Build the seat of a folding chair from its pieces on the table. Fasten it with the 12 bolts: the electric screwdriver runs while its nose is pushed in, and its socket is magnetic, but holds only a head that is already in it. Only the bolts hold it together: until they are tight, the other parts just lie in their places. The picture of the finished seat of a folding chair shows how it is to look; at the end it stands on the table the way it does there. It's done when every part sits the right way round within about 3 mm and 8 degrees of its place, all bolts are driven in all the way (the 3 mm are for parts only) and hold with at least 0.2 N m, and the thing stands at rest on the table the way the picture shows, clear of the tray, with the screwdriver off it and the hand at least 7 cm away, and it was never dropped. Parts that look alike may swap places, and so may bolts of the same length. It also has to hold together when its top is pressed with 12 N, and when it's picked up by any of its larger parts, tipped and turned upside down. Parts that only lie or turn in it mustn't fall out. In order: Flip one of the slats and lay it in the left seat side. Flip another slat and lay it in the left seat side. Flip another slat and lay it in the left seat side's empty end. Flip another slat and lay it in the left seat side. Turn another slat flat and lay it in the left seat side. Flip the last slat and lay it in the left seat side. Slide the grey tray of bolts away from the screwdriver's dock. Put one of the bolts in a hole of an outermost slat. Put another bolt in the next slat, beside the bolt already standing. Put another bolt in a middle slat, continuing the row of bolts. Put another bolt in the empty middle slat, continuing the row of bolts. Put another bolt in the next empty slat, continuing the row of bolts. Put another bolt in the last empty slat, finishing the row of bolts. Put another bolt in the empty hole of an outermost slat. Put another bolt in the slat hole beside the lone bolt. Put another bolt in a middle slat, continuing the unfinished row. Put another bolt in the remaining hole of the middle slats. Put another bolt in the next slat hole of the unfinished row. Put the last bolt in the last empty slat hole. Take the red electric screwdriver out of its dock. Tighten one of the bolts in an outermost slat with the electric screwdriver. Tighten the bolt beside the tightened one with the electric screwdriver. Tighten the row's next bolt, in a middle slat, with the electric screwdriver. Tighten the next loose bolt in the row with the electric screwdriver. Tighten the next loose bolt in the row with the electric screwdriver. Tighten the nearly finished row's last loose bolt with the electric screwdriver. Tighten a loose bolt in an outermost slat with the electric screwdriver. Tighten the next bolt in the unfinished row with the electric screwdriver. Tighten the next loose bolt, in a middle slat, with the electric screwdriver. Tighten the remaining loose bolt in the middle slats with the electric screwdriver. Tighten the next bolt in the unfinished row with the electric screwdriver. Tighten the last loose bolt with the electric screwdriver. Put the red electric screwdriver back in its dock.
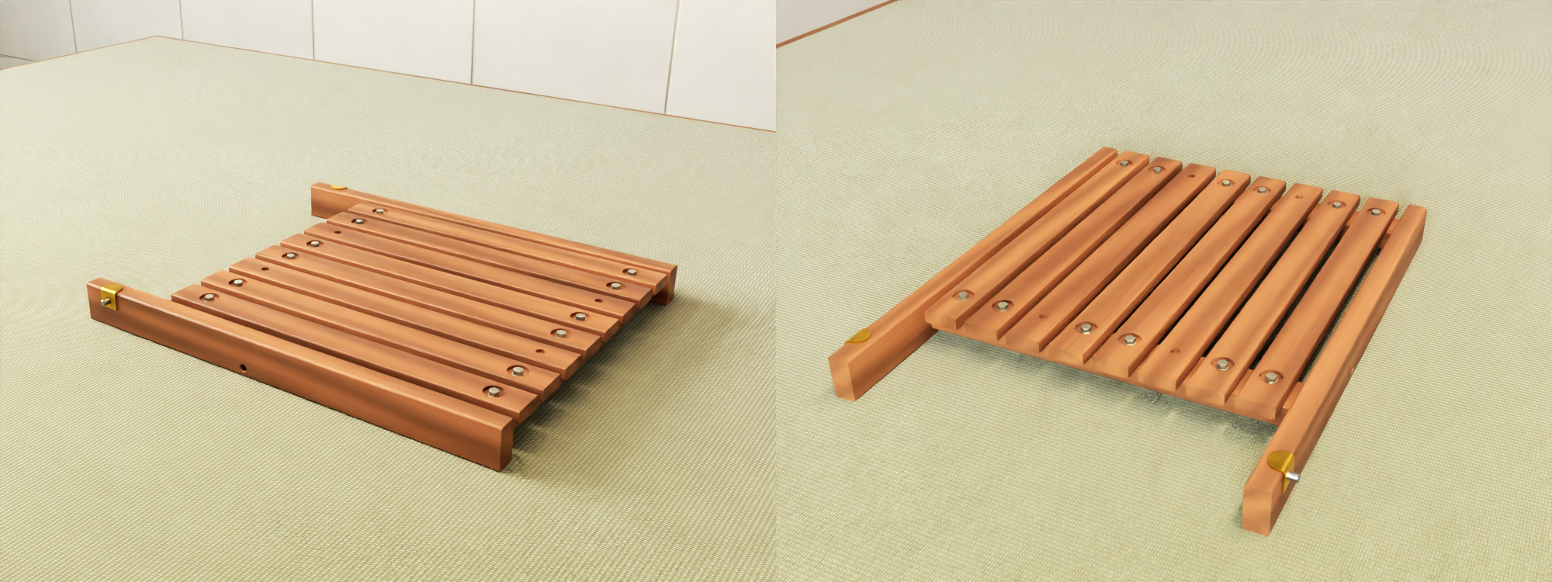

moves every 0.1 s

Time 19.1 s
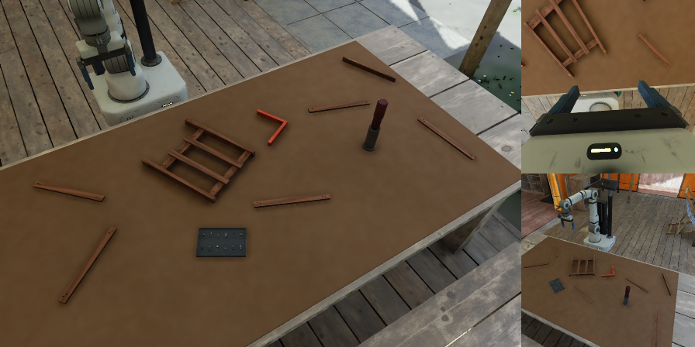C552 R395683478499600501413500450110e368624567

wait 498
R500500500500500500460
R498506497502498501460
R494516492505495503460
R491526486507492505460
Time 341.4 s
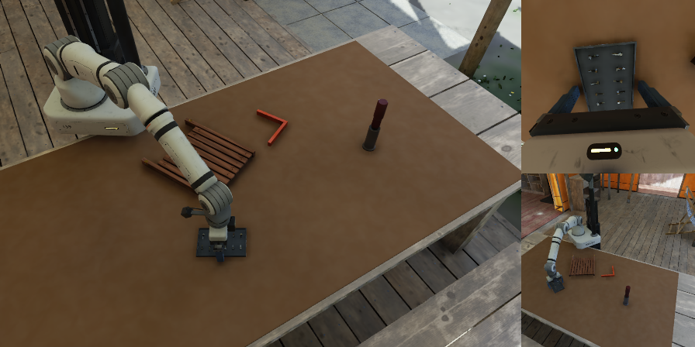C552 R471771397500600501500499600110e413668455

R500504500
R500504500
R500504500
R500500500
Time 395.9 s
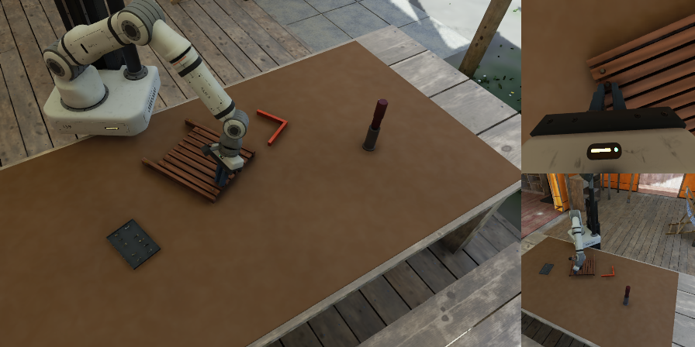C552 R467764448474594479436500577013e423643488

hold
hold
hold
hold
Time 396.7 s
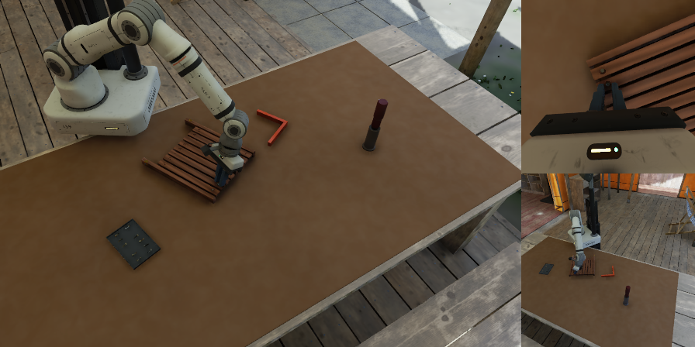C552 R467764448474594479436500577013e423643488

hold
hold
hold
hold
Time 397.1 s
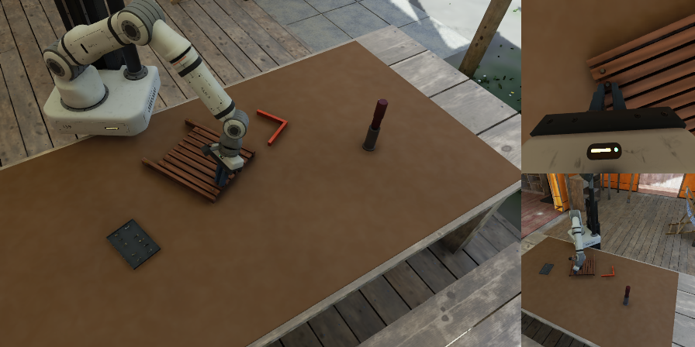C552 R467764448474594479436500577013e423643488

hold
hold
hold
hold
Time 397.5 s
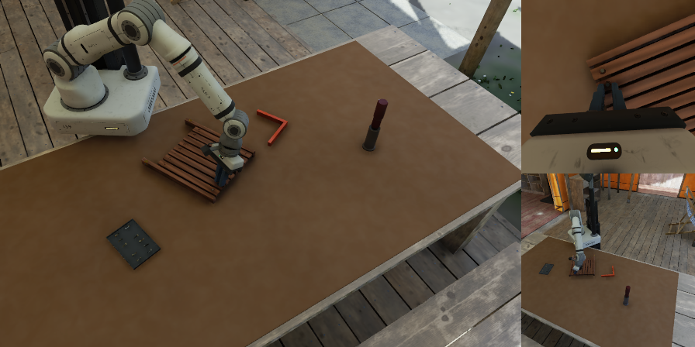C552 R467764448474594479436500577013e423643488

hold
hold
hold
hold
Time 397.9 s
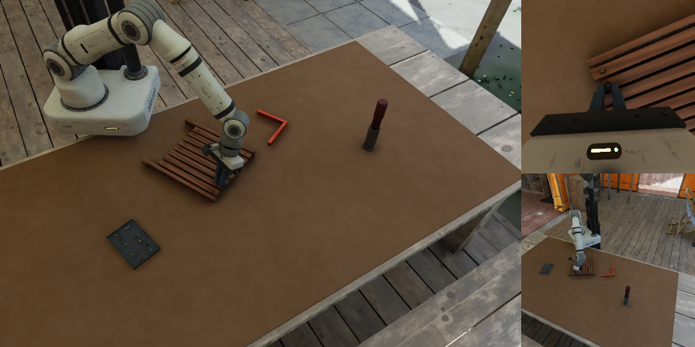C552 R467764448474594479436500577013e423643488

hold
hold
hold
hold
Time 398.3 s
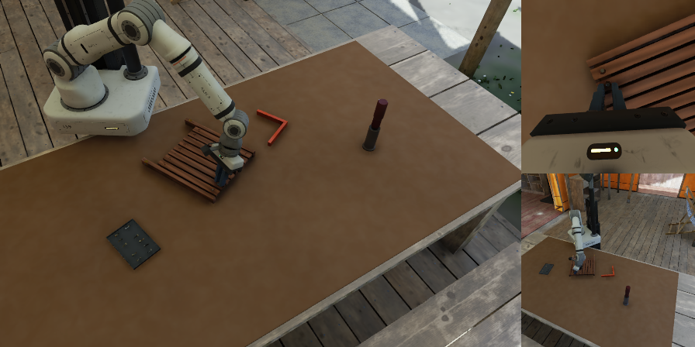C552 R467764448474594479436500577013e423643488

hold
hold
hold
hold
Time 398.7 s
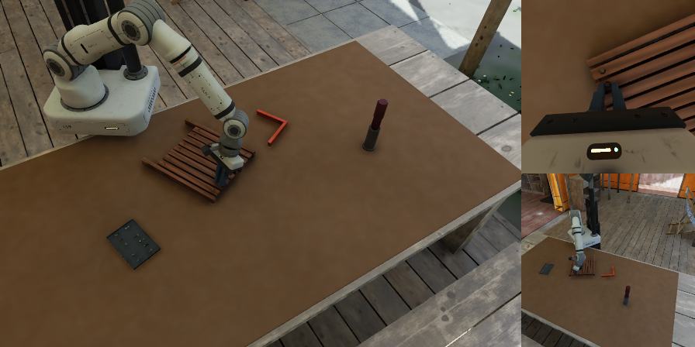C552 R467764448474594479436500577013e423643488

hold
hold
hold
hold
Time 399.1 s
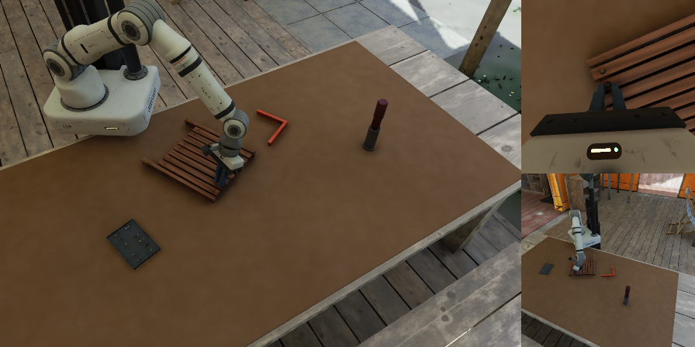C552 R467764448474594479436500577013e423643488

hold
hold
hold
hold
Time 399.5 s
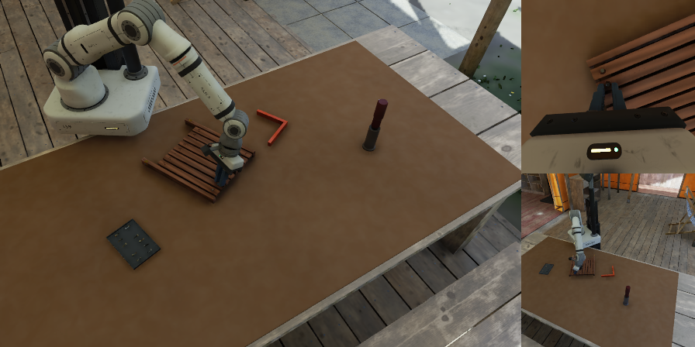C552 R467764448474594479436500577013e423643488

hold
hold
hold
hold
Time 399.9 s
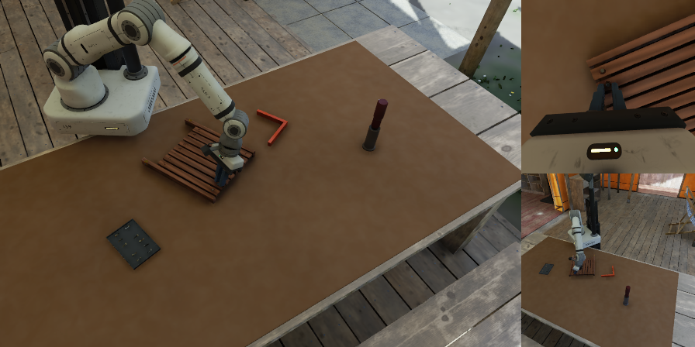C552 R467764448474594479436500577013e423643488

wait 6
R499495500
R497486498501500499500
R492483492503500496500
R485489483507499491500
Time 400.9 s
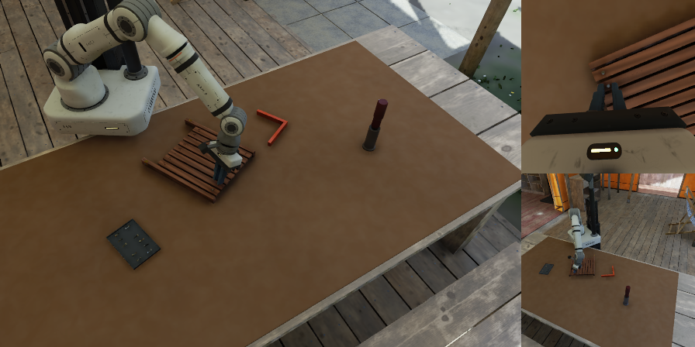C552 R465760447476595480436500577013e420639487

R479497476511499487500
R476500474513499485500
R476499475513499485500
R476498475512499485500
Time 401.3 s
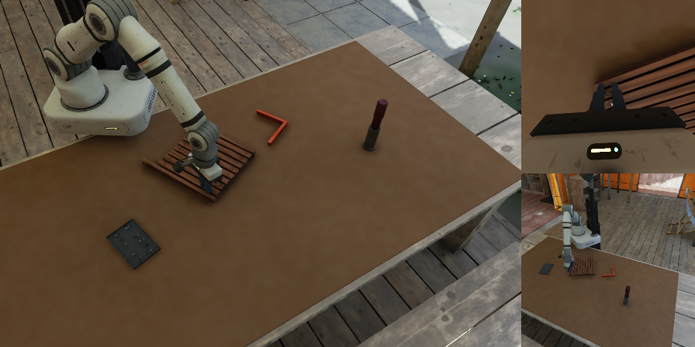C552 R456759437496600497435499576013e408632477

R476499474512499486500
R477499473512498486500
R477499474513498485500
R476498475513498485500
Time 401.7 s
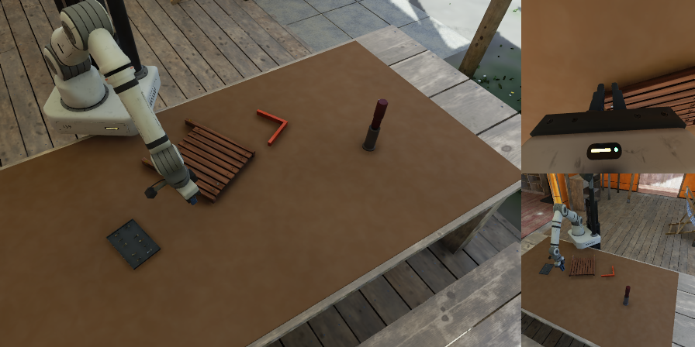C552 R446759426517597515433500575013e396632464

R475498476513498485500
R475499476513499486500
R475499475513499486500
R474499474513498486500
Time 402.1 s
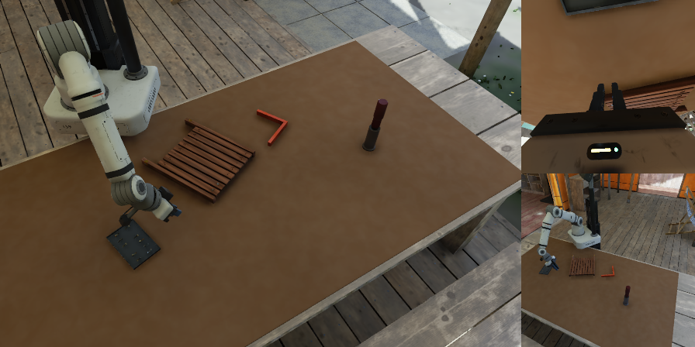C552 R435758415536587534432500573013e384638451

R474499474513498486500
R474500474513499486500
R475501475513499486500
R475502475514499486500
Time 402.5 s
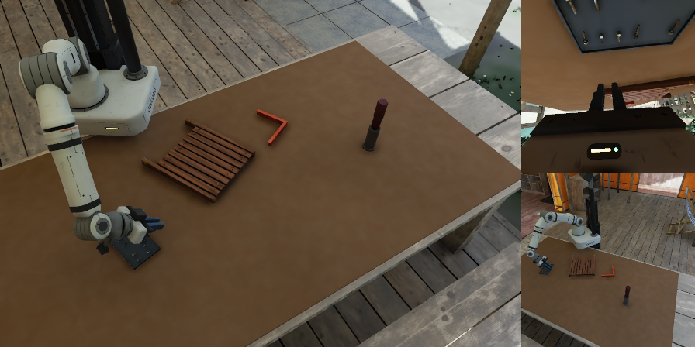C552 R424758404552570550430500572013e373651438

R477504476513499487500
R479509478511499488500
R484514484509499491500
R491518491505499495500
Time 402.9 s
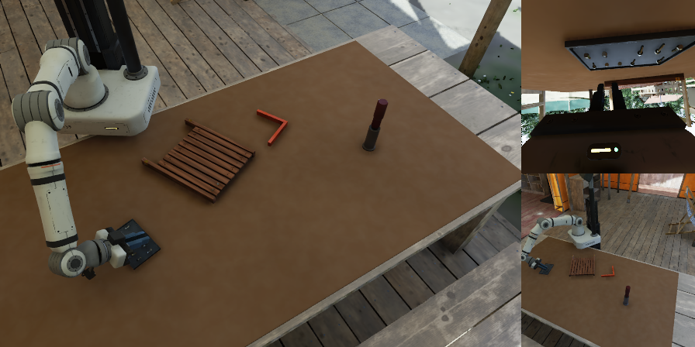C552 R416761395561551561429500571013e365671428

R497516497502500498500
R500508501
R500502501
R500500500
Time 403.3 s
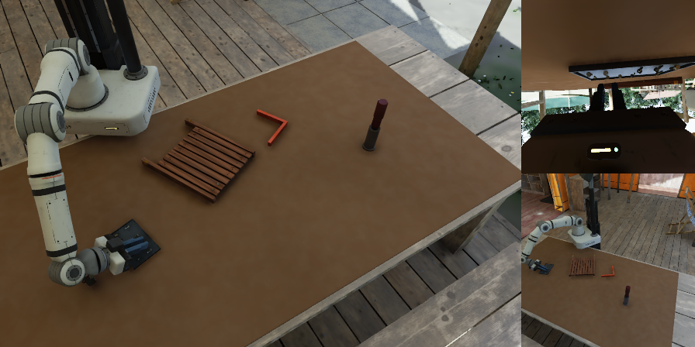C552 R415766394562549562429500571013e365676427

hold
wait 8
R500500500500501500500
R500503501500503500500
R499505501500506500500
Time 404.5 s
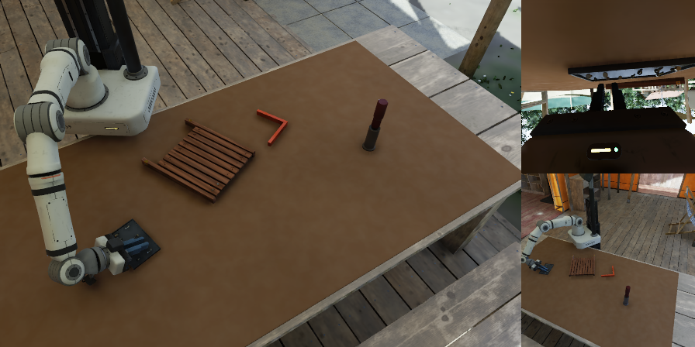C552 R415767394564548560431500573013e364675427

R499505500500505500500
R500504500
R500504500500501500500
R500504500
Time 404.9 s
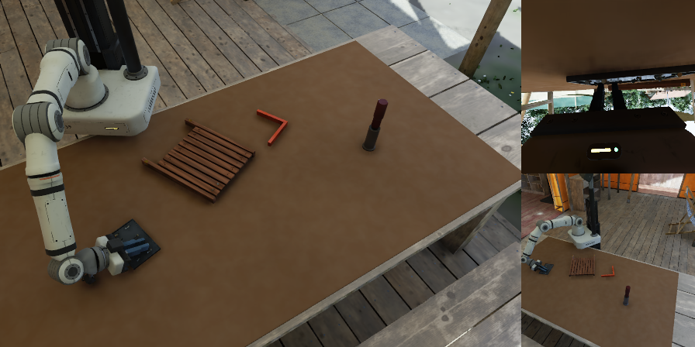C552 R415768394566548557434500575013e364675427

R500504500
R500504500
R500500500
hold
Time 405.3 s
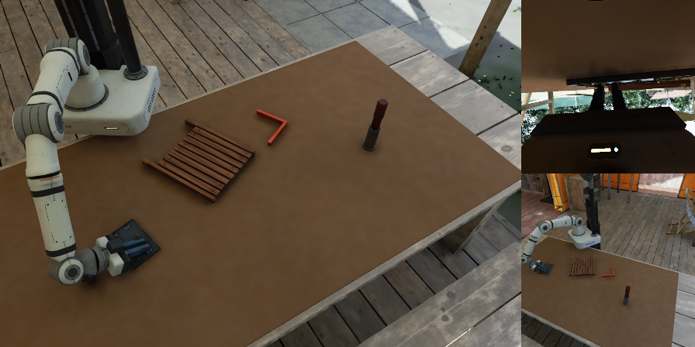C552 R415769394566548557434500576013e363676426

hold
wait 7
R500500500500500500487
hold
hold
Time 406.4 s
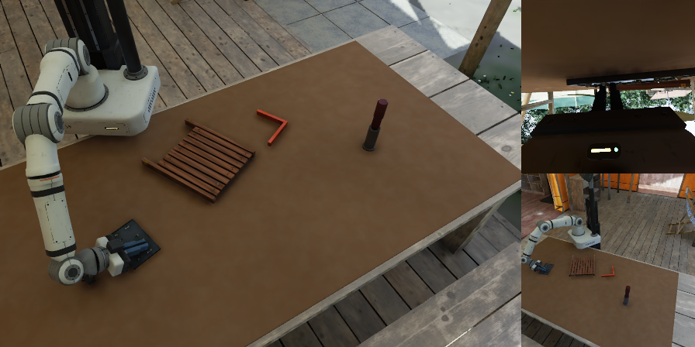C552 R415769394566548557434500575006e363676427

hold
hold
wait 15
R501493502
R503483504499500501500
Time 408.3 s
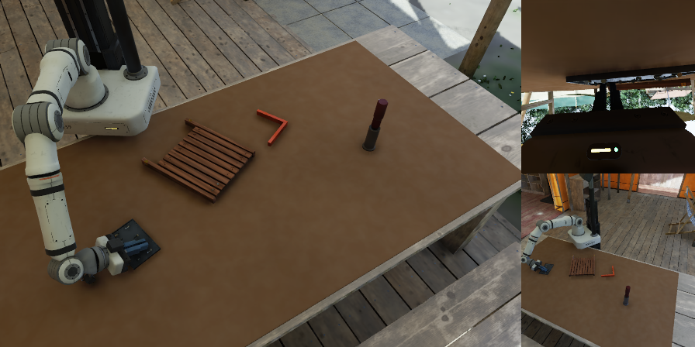C552 R415767394566548557435500576006e363675427

R511480512495500505500
R521484523491500510500
R528489531489500514500
R530491532488500515500
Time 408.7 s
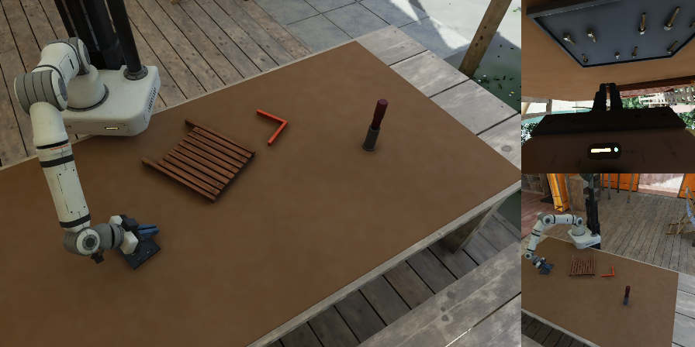C552 R424761404558565550435500576006e370657434

R528492532487499515500
R527493532487499515500
R527494532487500515500
R528496532488500514500
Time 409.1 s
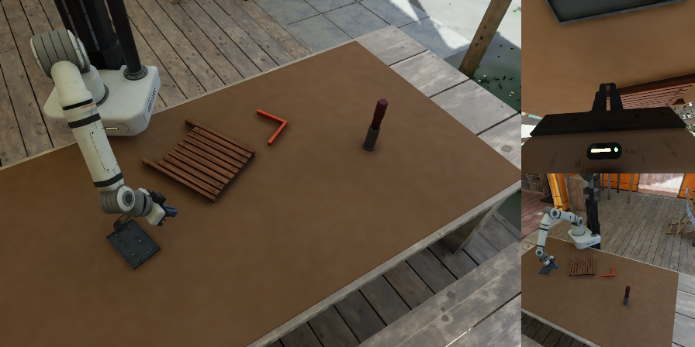C552 R436759418541584536434500575006e382640448

R528498531488500514500
R529500530487500515500
R529500530487500515500
R529500530487500514500
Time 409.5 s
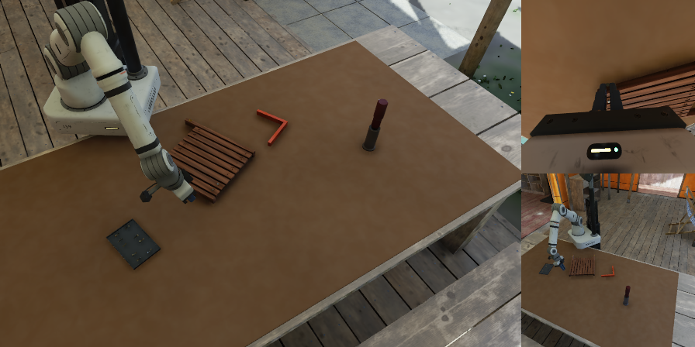C552 R448759431521596519434500575006e394632463

R529500531488500514500
R528500531488500515500
R528499531487500515500
R527496530487500514500
